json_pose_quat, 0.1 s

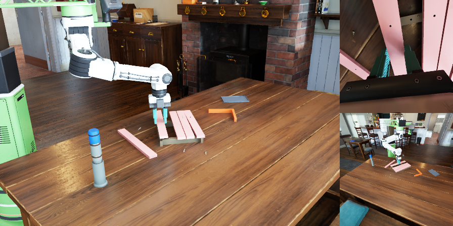R 688 -234 56, 0 1 -100, 100 4 0, 34. Base. Camera 640 -1607 625, 6 93 -36, 100 -8 -3
{"arm": {"position": [0.688, -0.234, 0.056], "rotation": [0.004, -0.694, -0.720, 0.000], "gripper": 0.034}, "base": [0.000, 0.000, 0.000]}

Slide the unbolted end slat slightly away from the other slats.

{"arm": {"position": [0.688, -0.234, 0.051], "rotation": [0.003, -0.694, -0.720, 0.000], "gripper": 0.001}}
